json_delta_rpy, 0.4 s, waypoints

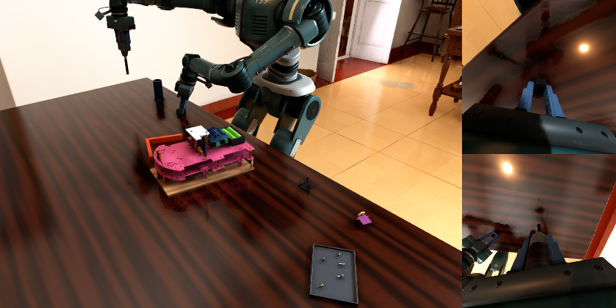R 446 -403 253, 0 0 -100, 34 -94 0, 31. L 326 -180 22, 18 -18 -97, 70 71 0, 23. Base. Camera 1032 1037 634, -53 -67 -51, -78 62 0

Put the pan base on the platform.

{"right": {"position": {"x": -0.1, "y": 0.1, "z": 0.9}, "grip": 0.00}, "left": {"position": {"x": 0.0, "y": 0.0, "z": 3.0}, "rotation": {"roll": -0.1, "pitch": 0.0, "yaw": 0.0}, "grip": 0.00}, "base": {"forward": 0.0, "left": 0.2, "turn_left": 0.0}}
